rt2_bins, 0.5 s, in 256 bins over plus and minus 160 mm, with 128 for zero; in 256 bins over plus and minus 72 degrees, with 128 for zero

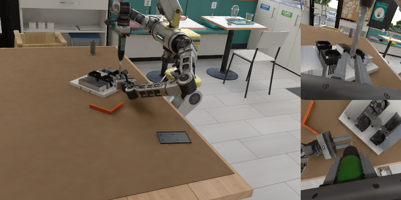R 382 89 281, 1 0 -100, 0 -100 0, 37. L 381 98 110, 0 -100 0, -100 0 0, 17. Base. Camera 946 1704 818, -39 -81 -44, -92 38 11

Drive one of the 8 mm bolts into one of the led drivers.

0 128 126 130 128 128 128 255 127 134 128 128 128 128 224 128 128 128
